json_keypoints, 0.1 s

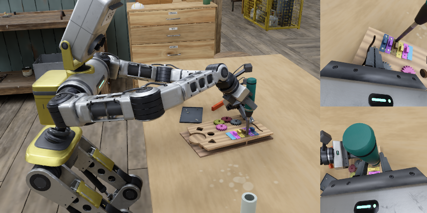R 659 -31 164, 62 35 -70, 50 -87 0, 33. L 682 60 48, 45 -63 -64, -82 -58 -1, 2. Base. Camera 447 -1137 691, -9 90 -43, 100 8 -4
{"right": {"points": [585.0, -73.9, 248.1, 645.7, -8.4, 163.7, 672.0, -54.4, 163.5]}, "left": {"points": [628.9, 135.8, 124.1, 673.7, 54.2, 47.6, 691.3, 66.6, 47.7]}, "base": [0.0, 0.0, 0.000]}

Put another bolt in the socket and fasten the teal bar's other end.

{"right": {"points": [585.2, -73.7, 248.0, 653.4, -22.1, 163.1, 664.0, -40.6, 163.0]}, "left": {"points": [628.6, 136.2, 122.6, 674.0, 55.0, 46.0, 690.5, 66.7, 46.1]}}
